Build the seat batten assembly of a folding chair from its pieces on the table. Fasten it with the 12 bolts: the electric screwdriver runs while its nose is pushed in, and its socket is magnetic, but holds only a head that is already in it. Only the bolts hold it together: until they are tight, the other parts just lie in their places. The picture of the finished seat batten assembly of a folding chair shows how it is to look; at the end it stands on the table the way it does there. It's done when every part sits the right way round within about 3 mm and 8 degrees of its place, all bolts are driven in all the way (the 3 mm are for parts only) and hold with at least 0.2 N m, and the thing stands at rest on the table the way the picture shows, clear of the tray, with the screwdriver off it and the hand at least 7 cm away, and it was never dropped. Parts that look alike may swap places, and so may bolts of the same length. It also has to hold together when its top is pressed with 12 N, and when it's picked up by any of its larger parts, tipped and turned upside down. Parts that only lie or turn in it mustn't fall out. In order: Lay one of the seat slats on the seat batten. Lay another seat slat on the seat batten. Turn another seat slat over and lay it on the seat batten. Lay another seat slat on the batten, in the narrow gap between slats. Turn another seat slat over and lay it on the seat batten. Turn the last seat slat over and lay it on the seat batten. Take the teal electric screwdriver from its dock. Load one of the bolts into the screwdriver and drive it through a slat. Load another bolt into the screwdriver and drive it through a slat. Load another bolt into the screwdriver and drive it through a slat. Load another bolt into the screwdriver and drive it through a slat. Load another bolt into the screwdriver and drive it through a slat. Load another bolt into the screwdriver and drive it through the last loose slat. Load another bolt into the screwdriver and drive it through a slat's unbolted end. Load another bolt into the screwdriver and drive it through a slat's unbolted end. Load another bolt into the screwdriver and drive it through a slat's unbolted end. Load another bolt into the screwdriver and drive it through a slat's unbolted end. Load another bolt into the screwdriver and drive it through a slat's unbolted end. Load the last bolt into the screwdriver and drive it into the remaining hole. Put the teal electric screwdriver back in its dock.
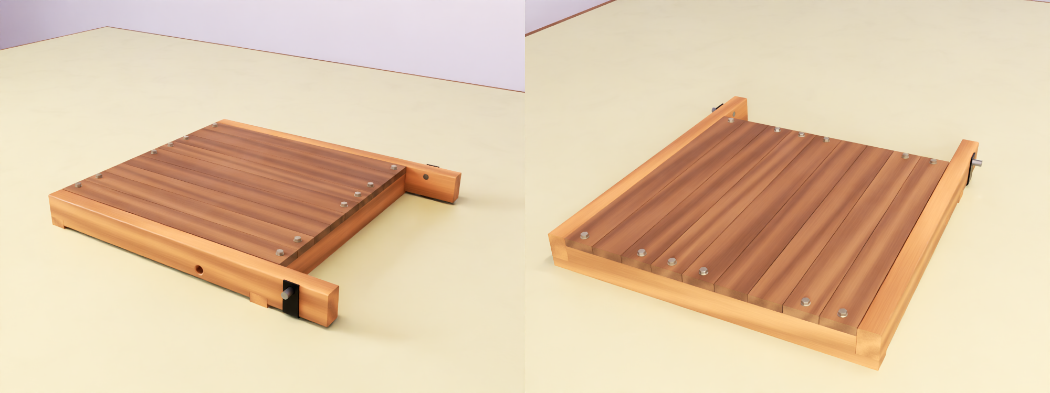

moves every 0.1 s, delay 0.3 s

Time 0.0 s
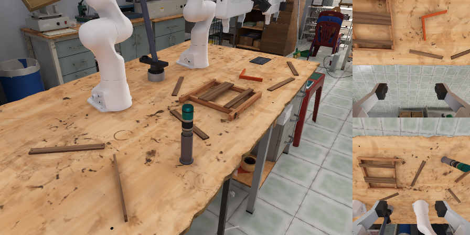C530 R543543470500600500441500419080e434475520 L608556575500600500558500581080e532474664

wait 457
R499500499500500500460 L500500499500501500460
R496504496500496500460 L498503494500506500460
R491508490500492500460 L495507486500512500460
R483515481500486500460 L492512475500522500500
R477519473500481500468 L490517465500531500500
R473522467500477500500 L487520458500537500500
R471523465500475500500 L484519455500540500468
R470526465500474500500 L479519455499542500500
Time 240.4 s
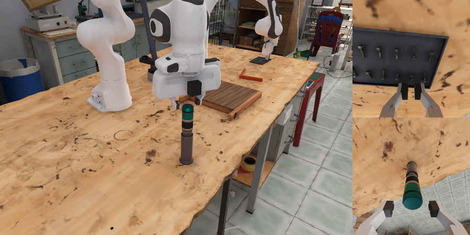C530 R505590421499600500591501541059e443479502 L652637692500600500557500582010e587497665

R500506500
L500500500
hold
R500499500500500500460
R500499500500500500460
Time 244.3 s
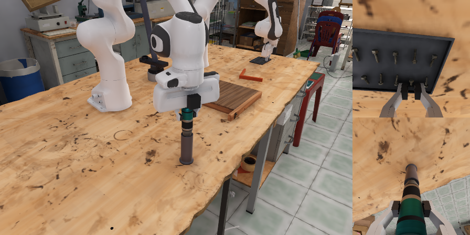C530 R505599421500600500591500541036e447481499 L652638692500600500557500582010e588498665

L500500500500500500497
hold
hold
L500500500500500500504
hold
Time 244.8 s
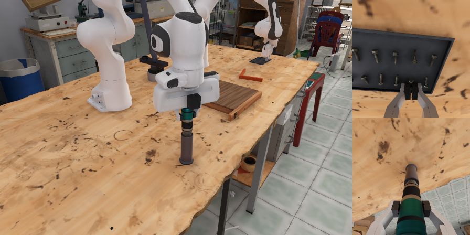C530 R505599421500600500591500541036e447481499 L652639692500600500557500582002e588498665

hold
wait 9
R499497500 L500498500
R499490499 L500490500
R499479499 L499480498
R500465499 L496470492499497503500
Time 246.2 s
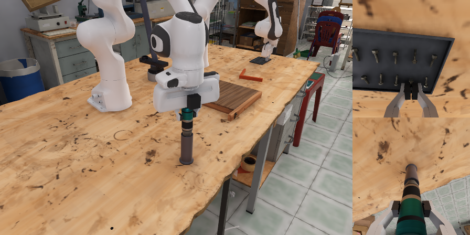C530 R505599421500600500591500541036e447481499 L652638692500600500557500582002e588498665

R502454500 L490469481498494507500
R502448500 L483478466496490512500
R503445501 L475489454495486517500
R504444505500501500500 L472493449495485519500
R508450512500502500500 L473493451495485519500
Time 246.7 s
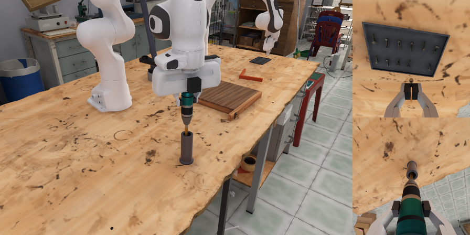C530 R505583421500600500591500541036e441478504 L650626687495600497552505585002e580491663

R518468526500506500500 L473493452494484519500
R527486539500508500500 L473494451494484519500
R531496546500509500500 L474494448494485519500
R530498547500510500500 L474495447494485519500
R530498546500510500500 L475495446494484519500
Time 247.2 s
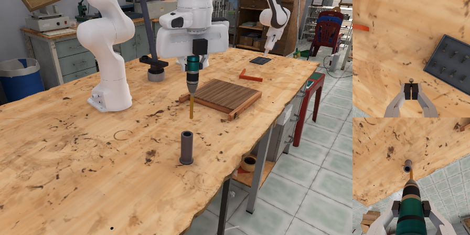C530 R510562428500600500594500535036e432475512 L636623662467593483521525595002e574487659

R529498545500510500500 L475494446494484518500
R528498543501510500500 L474493447493484518500
R528498544501509499500 L473493448493484518500
R527498546500509499500 L473496448494484519500
R526497549500510500500 L474497447494484519500
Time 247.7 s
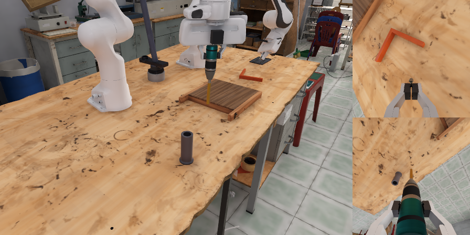C530 R525561452499600499599501516036e431474518 L623619634448576462484535592002e574488655

R527498549500510500500 L475496448493484519500e504506487
R528498547500510500500 L474494448493483518500
R528499545500509500500 L472494448494483518500
R528498544500509500500 L472494449494484518500
R529498545500510499500 L473494450494484518500
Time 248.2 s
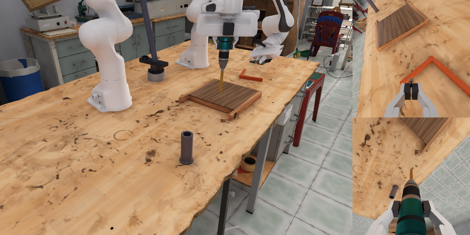C530 R539560477500600499600500498036e432474521 L610617607441552439448533579002e575489650

R529499547500510499500 L475495449494484518500
R528498548500509499500 L476495448494483518500
R528497548500509500500 L477495449494484518500
R529497550501510500500 L478494452494484517500
R530500550501510500500 L480494458495486515500
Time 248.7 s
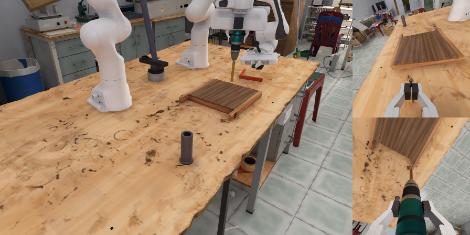C530 R554560501500600499598500479036e439475522 L597614581449527419420518557002e575491644

R530501547500510499500 L484491465497491510500
R529502545500510499500 L489490473499495505500
R528502545500510499500 L493491481
R527503545500509500500 L496494489
R526501544500509500500 L499497495
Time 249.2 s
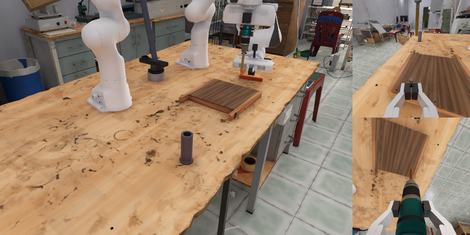C530 R569560526500600499592500461036e451478521 L587610559463510408407500537002e574494638

R524501540500508500500
R521499535500507499500e522513509
R517499528500505499500
R512499519500504499500
R507500511
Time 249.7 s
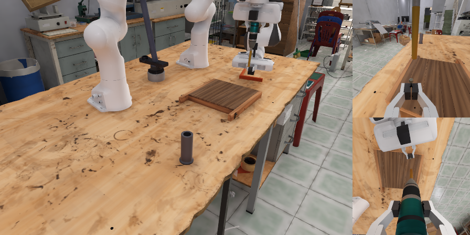C530 R582561548499600499584500446036e466485523 L586607555464510407407500536002e572492637

L500500499
hold
hold
R500499500
hold
